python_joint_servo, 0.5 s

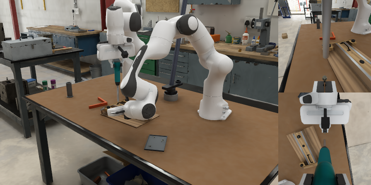R joints 44 20 -3 88 2 72 -34, 558 81 364, 1 2 -100, 97 -26 0, 34. L joints 29 37 -26 114 84 92 30, 571 120 136, -25 -93 -28, -97 26 0, 2. Camera 1456 1135 686, -67 -67 -33, -70 71 -1
right.servo_j([0.766, 0.342, -0.053, 1.529, 0.029, 1.257, -0.601])
right.gripper.move(0.034)
left.servo_j([0.514, 0.645, -0.450, 1.993, 1.462, 1.607, 0.521])
left.gripper.move(0.002)

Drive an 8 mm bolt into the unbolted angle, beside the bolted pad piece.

right.servo_j([0.765, 0.344, -0.054, 1.524, 0.029, 1.260, -0.602])
right.gripper.move(0.000)
left.gripper.move(0.000)
